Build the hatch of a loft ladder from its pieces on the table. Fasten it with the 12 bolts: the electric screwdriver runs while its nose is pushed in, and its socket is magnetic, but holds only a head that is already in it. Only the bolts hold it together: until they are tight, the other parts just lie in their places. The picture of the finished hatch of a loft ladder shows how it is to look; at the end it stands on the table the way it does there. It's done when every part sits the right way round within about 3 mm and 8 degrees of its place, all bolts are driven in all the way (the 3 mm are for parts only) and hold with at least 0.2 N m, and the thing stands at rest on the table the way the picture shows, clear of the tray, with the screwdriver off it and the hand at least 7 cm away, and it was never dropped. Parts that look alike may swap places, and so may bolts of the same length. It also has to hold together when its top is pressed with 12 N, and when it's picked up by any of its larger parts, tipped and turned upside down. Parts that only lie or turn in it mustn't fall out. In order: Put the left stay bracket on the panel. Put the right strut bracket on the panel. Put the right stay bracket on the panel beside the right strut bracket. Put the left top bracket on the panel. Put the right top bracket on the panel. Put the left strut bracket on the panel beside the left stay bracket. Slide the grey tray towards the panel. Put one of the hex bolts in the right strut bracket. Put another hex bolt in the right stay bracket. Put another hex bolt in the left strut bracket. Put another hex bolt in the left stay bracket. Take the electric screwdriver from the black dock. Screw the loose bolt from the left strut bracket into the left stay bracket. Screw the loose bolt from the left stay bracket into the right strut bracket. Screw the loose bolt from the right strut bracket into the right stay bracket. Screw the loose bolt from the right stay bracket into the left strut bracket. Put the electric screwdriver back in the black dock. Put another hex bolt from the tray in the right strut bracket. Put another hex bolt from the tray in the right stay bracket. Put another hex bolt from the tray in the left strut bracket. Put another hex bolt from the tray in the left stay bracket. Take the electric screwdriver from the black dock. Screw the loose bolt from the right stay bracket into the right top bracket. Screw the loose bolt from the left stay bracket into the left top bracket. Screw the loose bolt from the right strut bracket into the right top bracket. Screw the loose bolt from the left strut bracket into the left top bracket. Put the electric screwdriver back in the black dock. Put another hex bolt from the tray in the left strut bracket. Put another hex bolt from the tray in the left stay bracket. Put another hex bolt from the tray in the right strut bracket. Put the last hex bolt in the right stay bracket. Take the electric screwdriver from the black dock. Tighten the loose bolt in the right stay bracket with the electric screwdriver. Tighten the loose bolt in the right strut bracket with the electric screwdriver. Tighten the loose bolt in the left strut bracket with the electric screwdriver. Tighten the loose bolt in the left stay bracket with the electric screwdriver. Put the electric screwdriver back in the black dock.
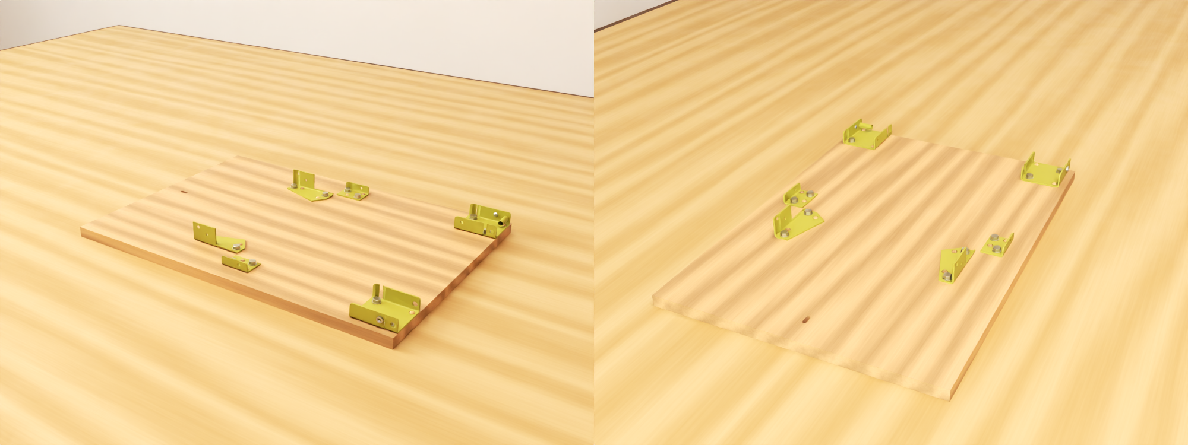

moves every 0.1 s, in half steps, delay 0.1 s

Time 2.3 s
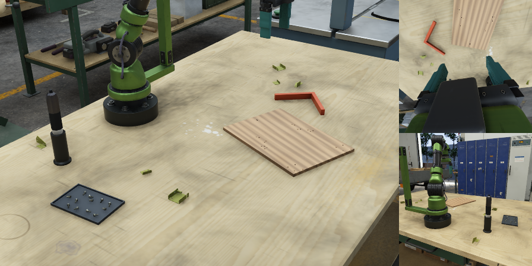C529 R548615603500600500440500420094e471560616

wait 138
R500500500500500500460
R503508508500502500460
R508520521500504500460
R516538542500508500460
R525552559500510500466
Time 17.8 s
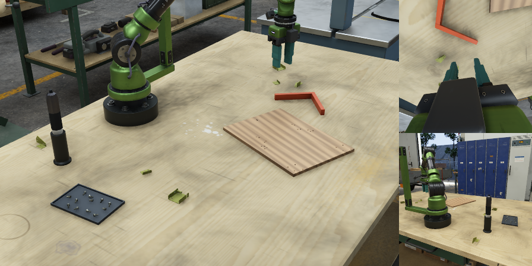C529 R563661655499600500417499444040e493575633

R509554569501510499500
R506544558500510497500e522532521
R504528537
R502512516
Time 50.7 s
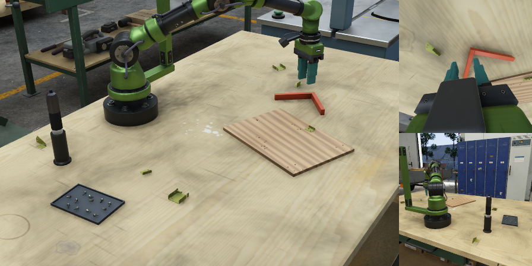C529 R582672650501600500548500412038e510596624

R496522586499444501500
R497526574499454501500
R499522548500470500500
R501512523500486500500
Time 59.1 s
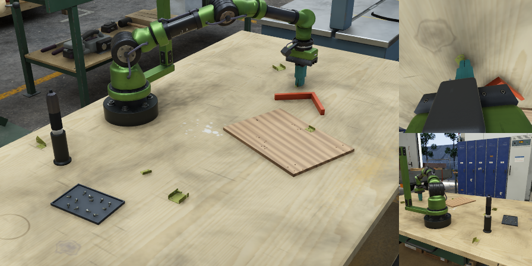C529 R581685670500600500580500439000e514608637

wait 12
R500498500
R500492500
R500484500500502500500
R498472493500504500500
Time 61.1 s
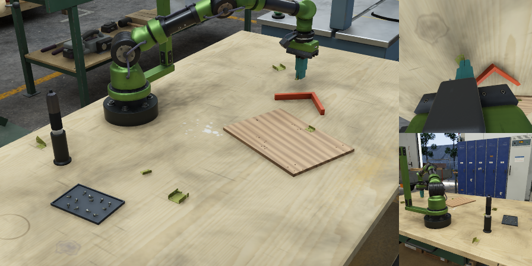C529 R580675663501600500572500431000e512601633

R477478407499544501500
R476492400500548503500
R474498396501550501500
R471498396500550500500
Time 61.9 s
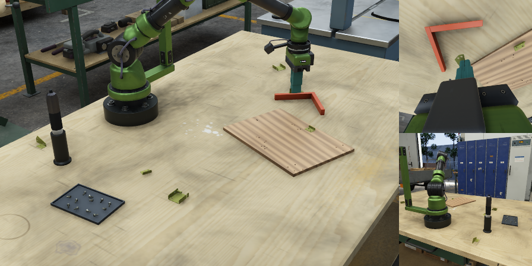C529 R568670621501600500508500400000e499581610

R459500407499550501500
R456502407500550500500
R452502408500550500500e466480466
R452502411500552500500
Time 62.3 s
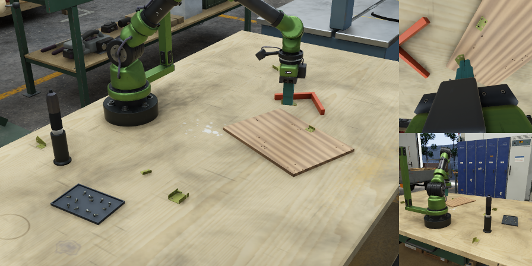C529 R559670600501600500470500405000e492575604

R452500411500552500500
R452500411500552500500
R450506412500552500500
R451516421500548503500
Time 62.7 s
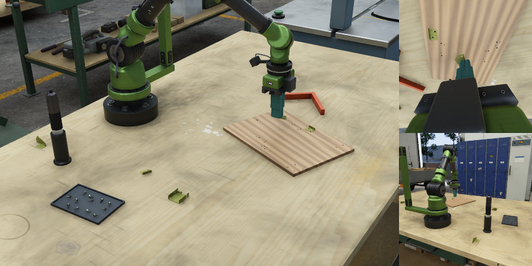C529 R548671581501600500435501424000e484572598

R458522433499540501500
R467522453500530500500
R482512472500516500500
R494504489500506500500
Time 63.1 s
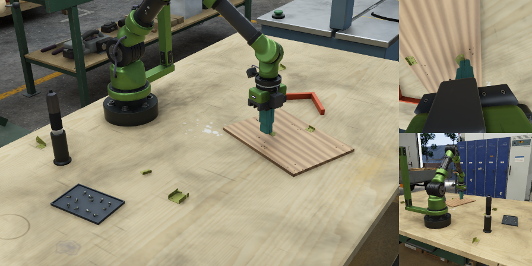C529 R540675568500600500417500445000e482572594

R497502497
hold
hold
hold
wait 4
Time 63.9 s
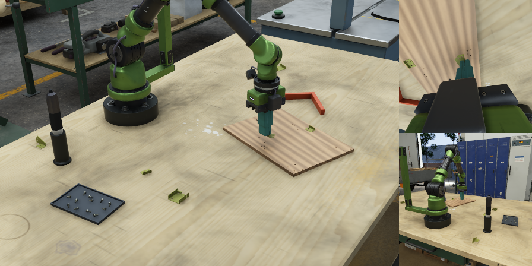C529 R539675567500600500416500445000e482572593

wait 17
R499502504
R495506509
R491512516
R489514520
R487516520
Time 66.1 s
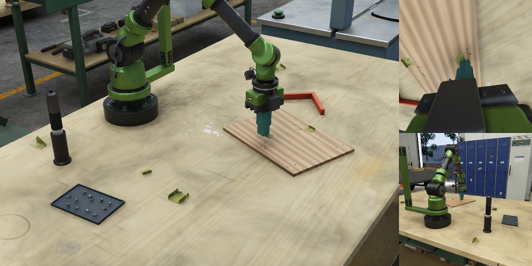C529 R538677569500600500416500445000e482571594

R489516517
R492514512
R496512504
R499508501
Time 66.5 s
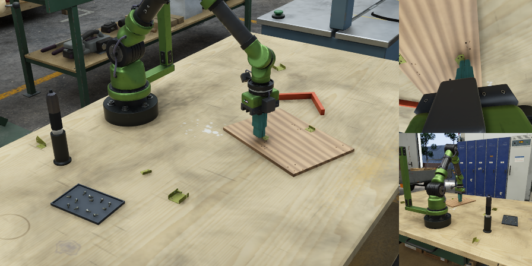C529 R536680573500600500416500445000e481571595

R500504500
R500502500
R500502497
hold
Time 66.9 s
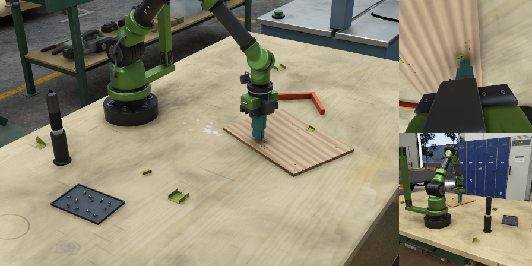C529 R536681573500600500416500445000e482571595

R500500500
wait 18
R500502500
R500504500
R500506500
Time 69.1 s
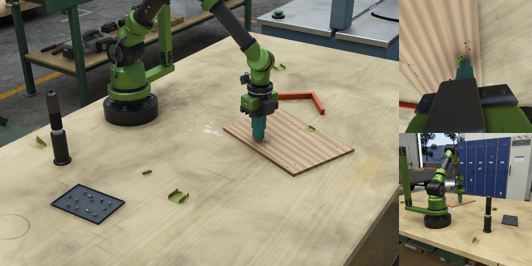C529 R536682573500600500416500445000e482571594

hold
R501504499
hold
hold
R501504501
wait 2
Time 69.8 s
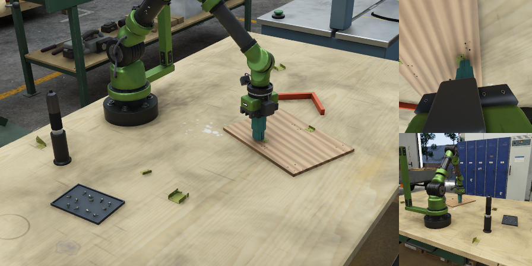C529 R536682573500600500416500446000e482572594

R500502500
hold
R499502499
hold
R500502497
hold
hold
R500502500
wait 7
R500502500500500500514
R500502500500500500511
hold
hold
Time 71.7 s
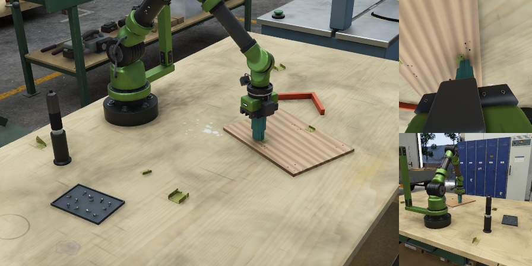C529 R535682573500600500416500445000e482572594

hold
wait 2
R500498500
R500492500
R500486500
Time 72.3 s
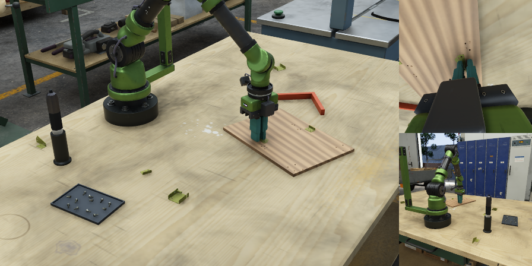C529 R535682573500600500416500445011e483572594

R500480500500500500525
R500474500
R500476500
R500484500
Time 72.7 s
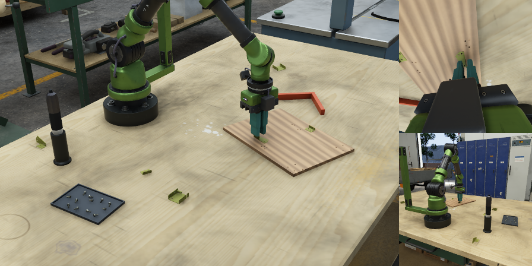C529 R535678573500600500416500445012e481570595

hold
R500498500
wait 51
R499500499500500500505
R491496492500494500500
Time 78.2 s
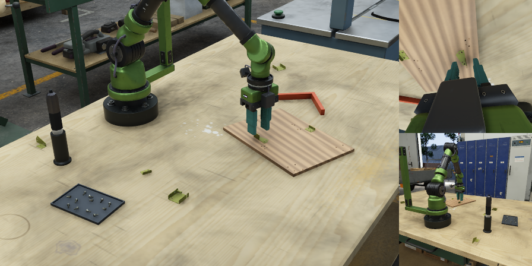C529 R535676573500600500416500445036e480569596

R480490484500486500500
R459484470500474500500
R439482457499464501500
R429486450499456501497
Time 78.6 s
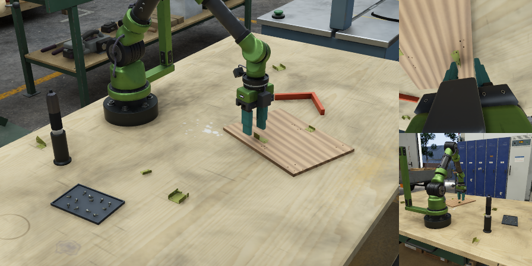C529 R531674569500600500423500437041e476567595

R422490449500452500500
R418494447500452500500
R416496446501450501500
R415498448500450503500
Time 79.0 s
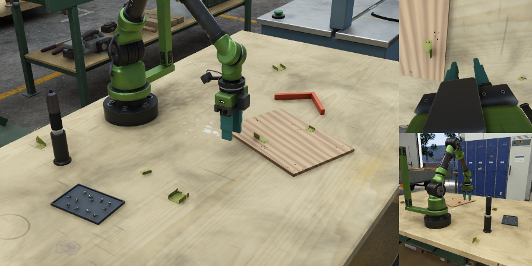C529 R514672558501600499449500414038e465564592

R415500453499450501500
R414502458500450500500
R411504460500450500500
R411502463499448501500
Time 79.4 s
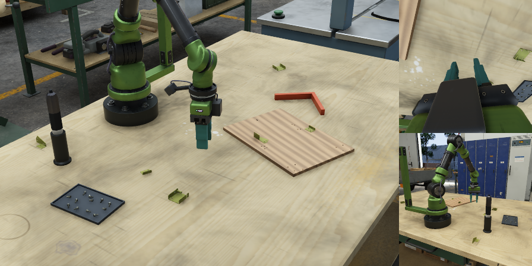C529 R495672547501600500484500401038e455562590

R408502466499448501500
R410510468499450501500
R416518473500452503500
R430524478501458501500
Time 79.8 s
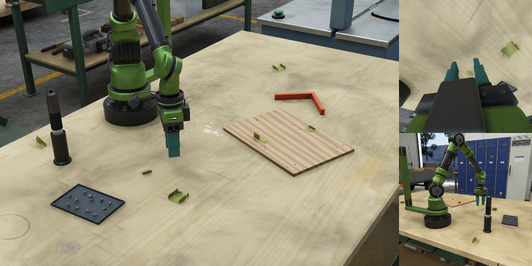C529 R475673540501600499523499403038e447561589

R446526485500468500500
R467518491499482501500e497504492
R487508496499492501500
R497502497
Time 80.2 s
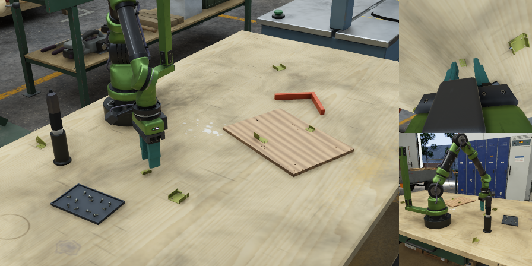C529 R463678536500600500545500411038e443563585

hold
hold
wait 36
R499502501500500500474
R499508501
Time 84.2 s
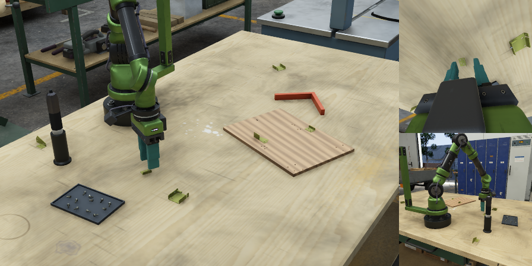C529 R462678536500600499546500411038e443563585

R497518500
R499526499500498500500
R500526500
R500522500500498500500
